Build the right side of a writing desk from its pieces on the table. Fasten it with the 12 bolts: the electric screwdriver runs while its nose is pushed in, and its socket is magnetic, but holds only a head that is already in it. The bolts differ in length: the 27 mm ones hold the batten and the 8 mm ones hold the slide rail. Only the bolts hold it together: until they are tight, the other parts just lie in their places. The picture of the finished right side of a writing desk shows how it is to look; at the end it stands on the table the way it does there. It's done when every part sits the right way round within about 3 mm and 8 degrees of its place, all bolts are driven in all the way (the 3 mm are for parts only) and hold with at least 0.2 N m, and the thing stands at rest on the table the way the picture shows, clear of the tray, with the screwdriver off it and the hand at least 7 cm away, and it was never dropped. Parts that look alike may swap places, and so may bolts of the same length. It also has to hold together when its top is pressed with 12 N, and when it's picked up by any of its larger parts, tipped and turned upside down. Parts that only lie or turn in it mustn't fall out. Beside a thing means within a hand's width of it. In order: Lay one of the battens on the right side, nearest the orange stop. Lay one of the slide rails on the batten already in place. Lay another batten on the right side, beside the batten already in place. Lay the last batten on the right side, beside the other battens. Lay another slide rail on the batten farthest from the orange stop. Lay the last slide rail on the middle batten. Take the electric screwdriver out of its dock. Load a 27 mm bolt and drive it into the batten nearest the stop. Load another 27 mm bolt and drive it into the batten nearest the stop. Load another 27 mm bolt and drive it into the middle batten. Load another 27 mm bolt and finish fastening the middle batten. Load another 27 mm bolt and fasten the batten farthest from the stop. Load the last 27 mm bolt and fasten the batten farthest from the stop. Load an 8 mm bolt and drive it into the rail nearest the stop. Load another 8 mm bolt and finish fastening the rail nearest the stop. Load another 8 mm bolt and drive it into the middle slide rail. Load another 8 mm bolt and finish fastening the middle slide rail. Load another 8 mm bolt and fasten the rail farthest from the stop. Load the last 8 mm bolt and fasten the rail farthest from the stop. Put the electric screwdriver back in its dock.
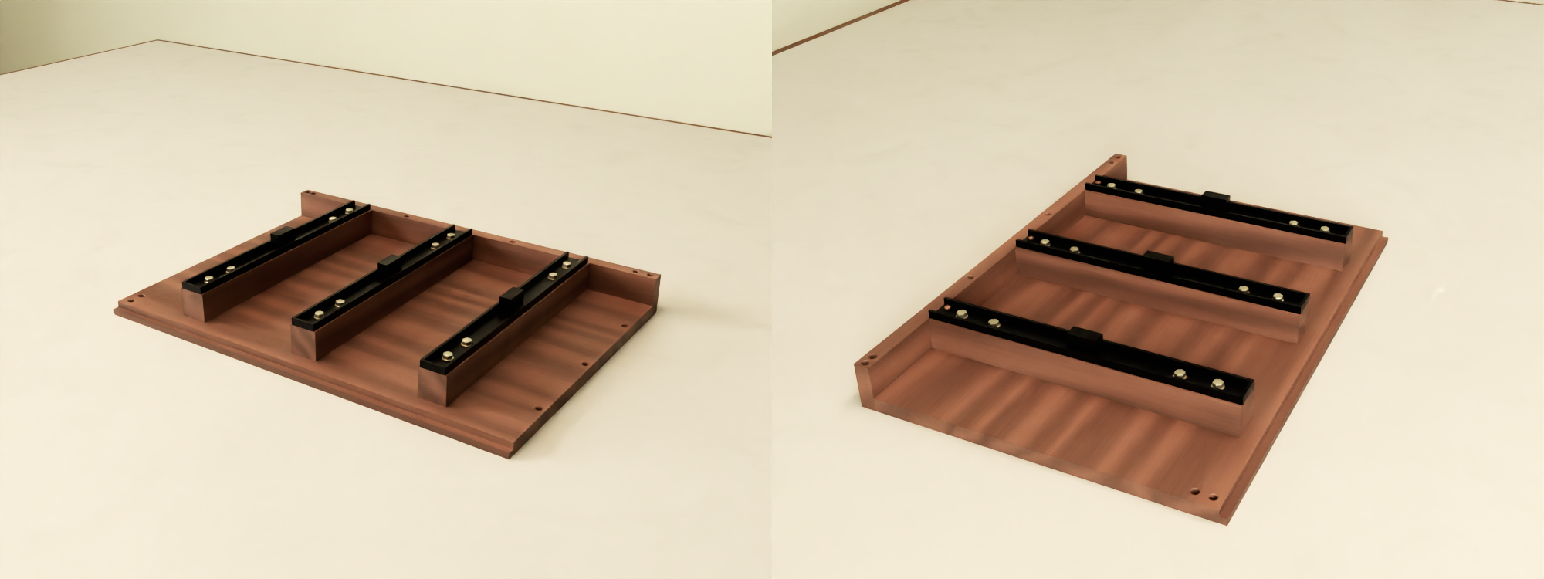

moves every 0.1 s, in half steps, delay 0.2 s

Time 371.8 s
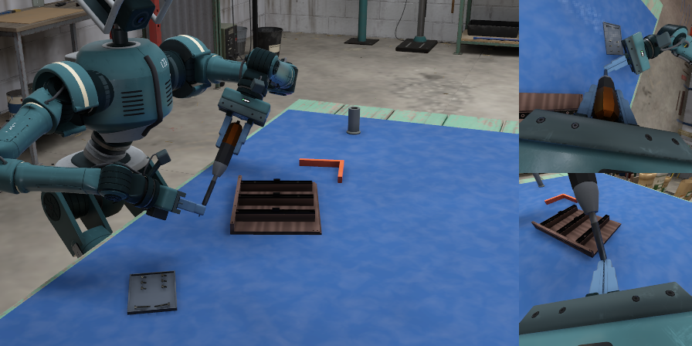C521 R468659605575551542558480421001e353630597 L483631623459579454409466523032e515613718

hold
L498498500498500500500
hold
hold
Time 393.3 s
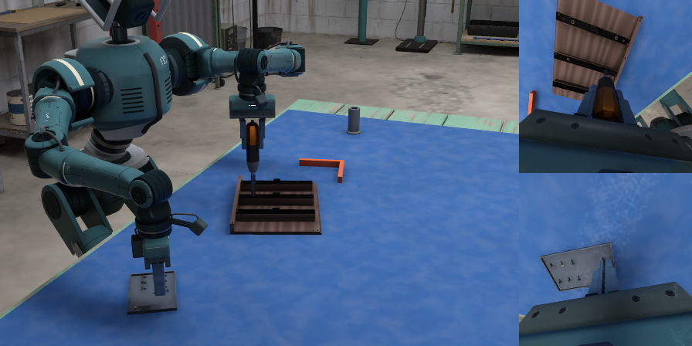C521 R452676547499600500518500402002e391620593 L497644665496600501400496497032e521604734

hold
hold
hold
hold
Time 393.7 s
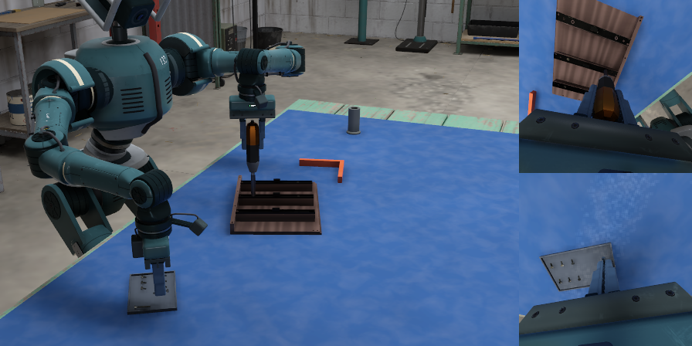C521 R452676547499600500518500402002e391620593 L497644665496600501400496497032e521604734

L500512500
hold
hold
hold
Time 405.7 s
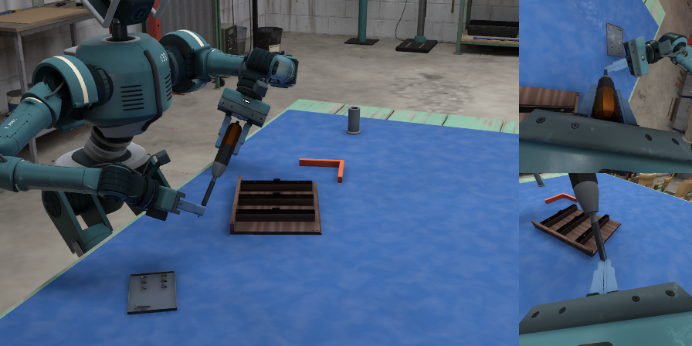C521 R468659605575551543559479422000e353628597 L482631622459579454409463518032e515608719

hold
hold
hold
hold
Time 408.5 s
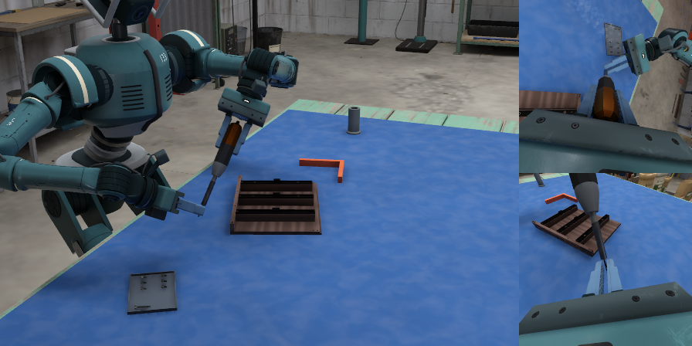C521 R467658604575551542558480421007e353628597 L482631622459579454409463518032e515608719

R482500469525526528500 L548498518516496489500
R483506462535536539500 L568496529524496484500
R483510460543546547500 L585498536531494478500
R482514456543550551500 L594498538532494476500
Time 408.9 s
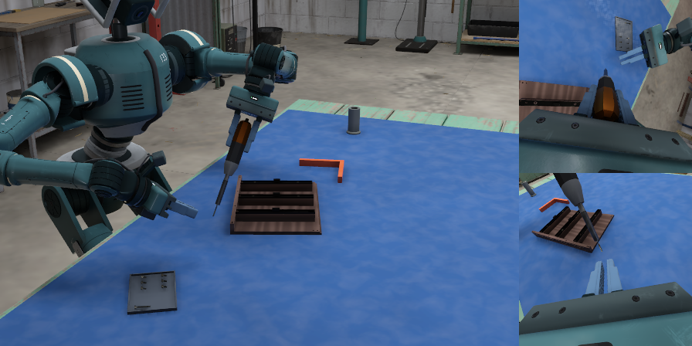C521 R464658599572557539547501412007e351625597 L490630625465585462406467513032e515605719

R484514454543554551500 L594496538532494476500
R484514454541558550500 L592496539532494476500
R484514454539560548500 L584498538532494476500
R484512456537564546500 L568502531525494481500
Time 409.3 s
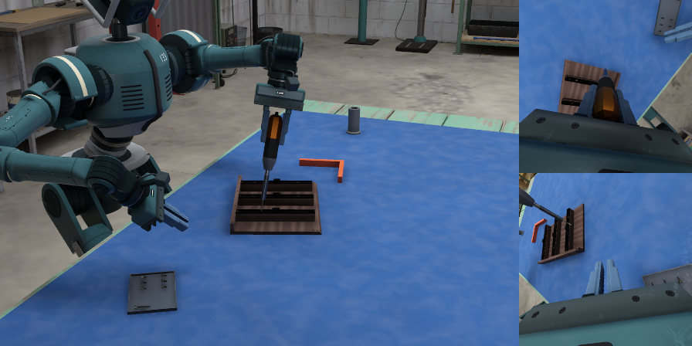C521 R460661589562571535502542409007e353622596 L511630634482597483402482502032e512596717

R484510456534566545500 L550506522518496487500
R484510454532568543500 L529510515511498492500
R482512456530570542500 L511512506505500495500
R482512456527572540500 L502510502
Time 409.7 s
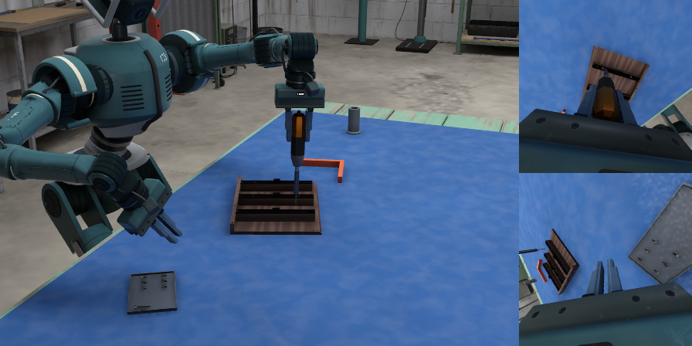C521 R456664579550582529446556437007e358621594 L524631640495600500400495497032e508592712

R482512456523574539500 L498506500
R484512456521576537500
R485512458518576535500
R484512456514578534500e530486495
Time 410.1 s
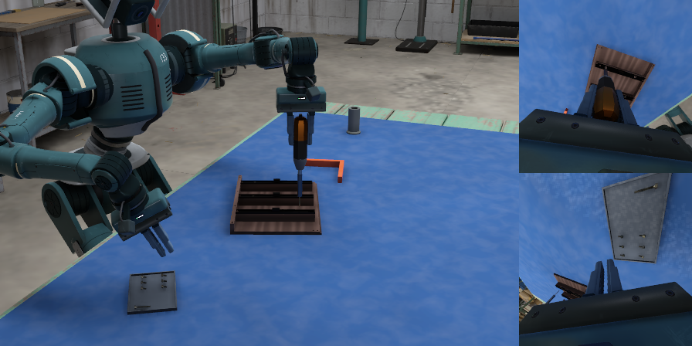C521 R451667569538590522409541490007e363619593 L525633640496600502400496497032e508593712

R482514454512580532500 L500498500
R480512455507580529500
R480510455505582528500
R482508456502582526500
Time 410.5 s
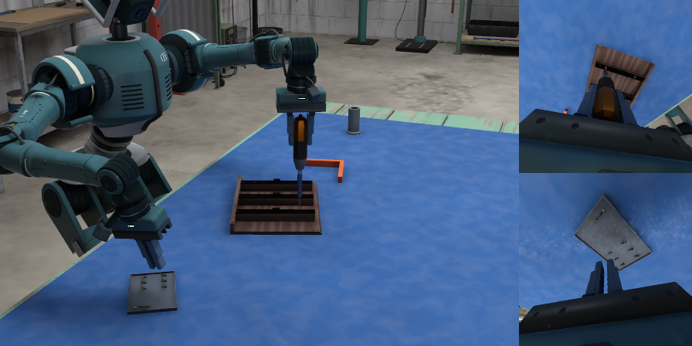C521 R447670560524596513414515549007e370617592 L525633640496600502400496497032e508593712

R480510457498582525500
R483510462496572521500
R487510470497560517500
R490514479498540513500
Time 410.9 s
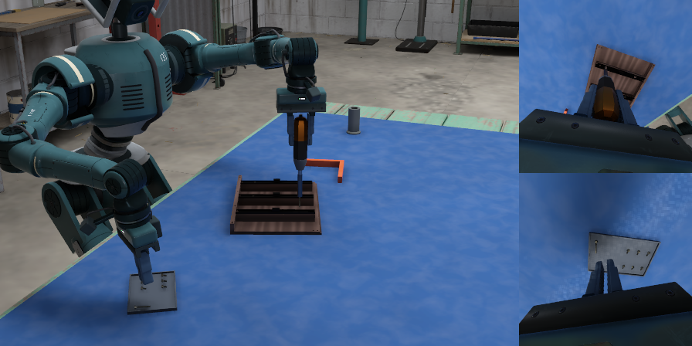C521 R443672551510599504457501590007e376617591 L525633640496600502400496497032e508593712

R496514489499522506500
R499512494498510502500
R498508498
R498504500
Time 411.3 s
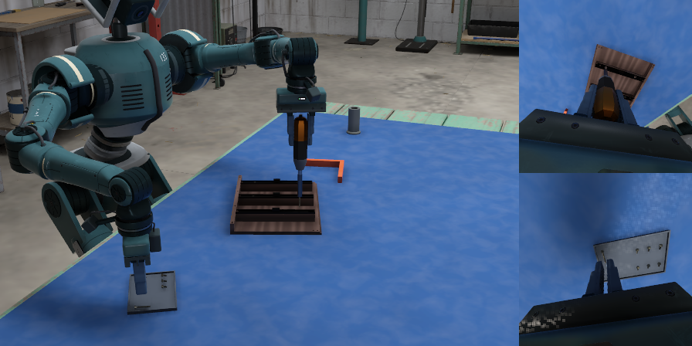C521 R442675547503600501482499598007e382617591 L525633640496600502400496497032e508593712

R500502500
hold
hold
hold
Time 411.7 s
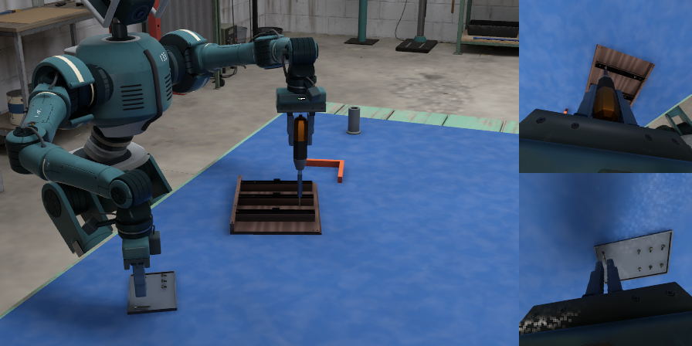C521 R442676547502600501483500599007e382617591 L525633640496600502400496497032e508593712

hold
hold
hold
hold
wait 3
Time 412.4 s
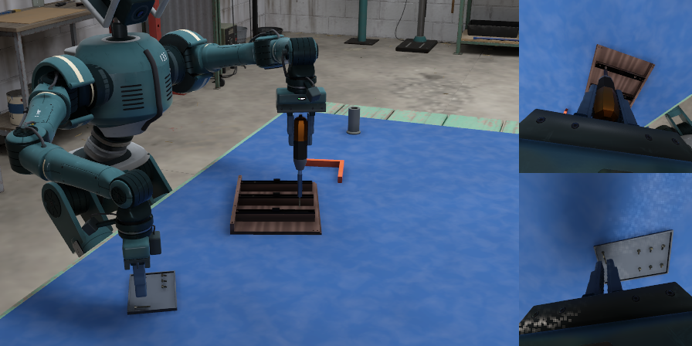C521 R442676547502600501483500598007e382617591 L525633640496600502400496497032e508593712

hold
hold
hold
hold
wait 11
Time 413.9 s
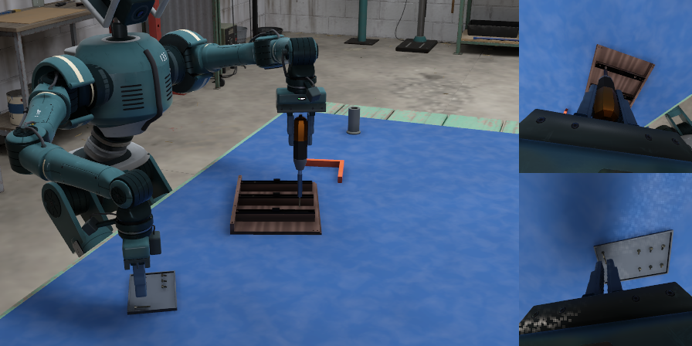C521 R442676547502600501483500598007e382617591 L525633640496600502400496497032e508593712

hold
hold
hold
hold
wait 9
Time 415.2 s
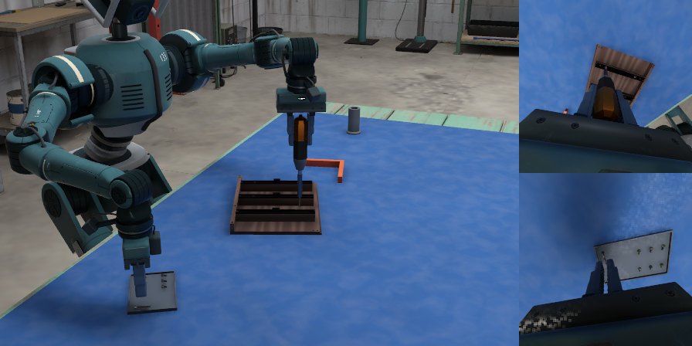C521 R442676547502600501483500598007e382617591 L525633640496600502400496497032e508593712

R500504500 L500500500
R500510500 L500502500
R500518502 L498506500
R500526502 L498510500
R500528500 L498512502
R500522500 L500510502
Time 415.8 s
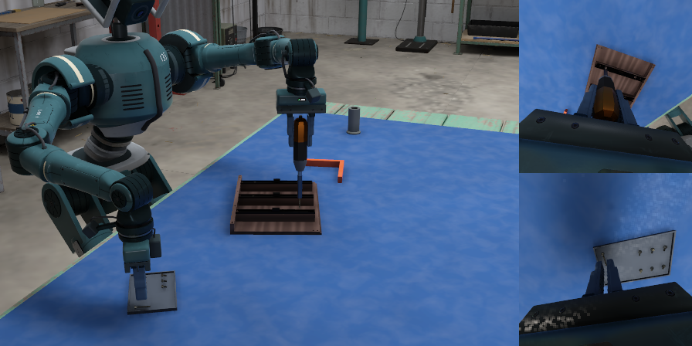C521 R442678547502600501483500599007e382618592 L525634640496600502400496497032e509594712

R502514500 L500506500
R500508500 L498504498
R500506500 L498504498
hold
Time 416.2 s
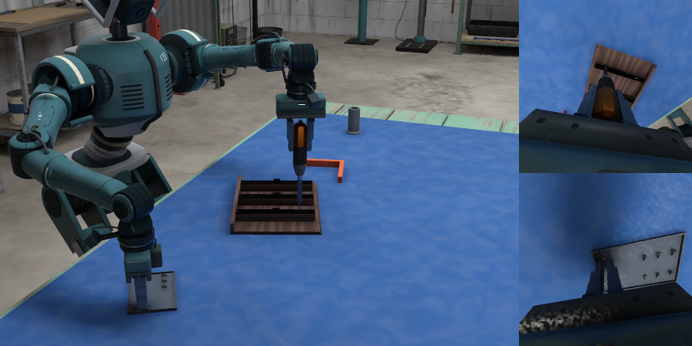C521 R442683547502600501483500599007e383620592 L525637641496600502400496497032e509595713

R500502500
R500502500502500500500 L500498500
hold
hold
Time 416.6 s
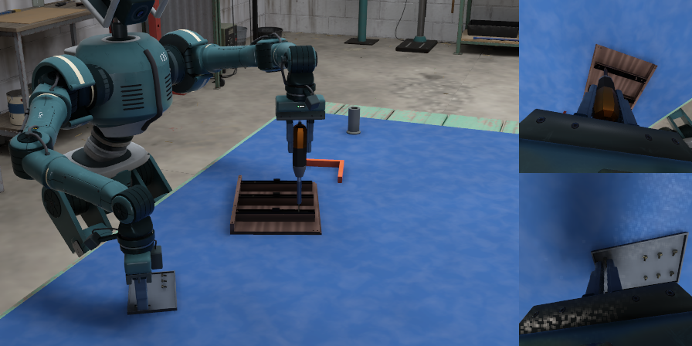C521 R442684547502600500483500599007e383620592 L525638640496600502400496497032e509595712

hold
hold
L500498500
R500502498
R499502496500500500493
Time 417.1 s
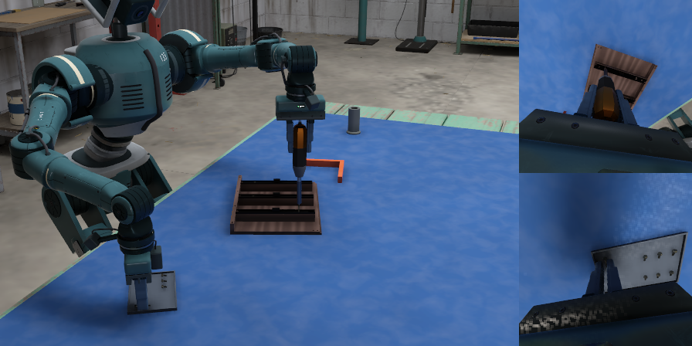C521 R442684547502600501483499599007e383620592 L525638640496600502400496497032e509595713

hold
R500502498
hold
hold
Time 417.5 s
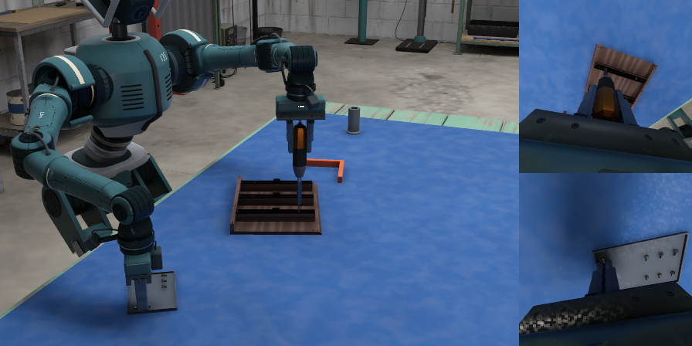C521 R442684546502600501483499599002e384620592 L525638640496600502400496497032e509595713

hold
hold
hold
hold
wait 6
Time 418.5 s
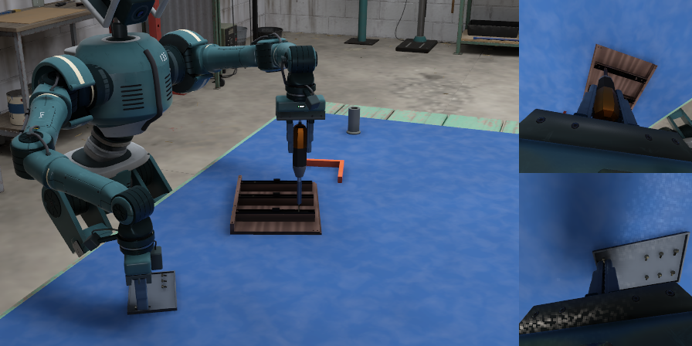C521 R442684546502600501483499598002e384620592 L525638640496600502400496497032e509595713

hold
R500500500
R500494500 L500502500
R500484500 L498506502
R500472500 L498510502
R500468500 L498512502
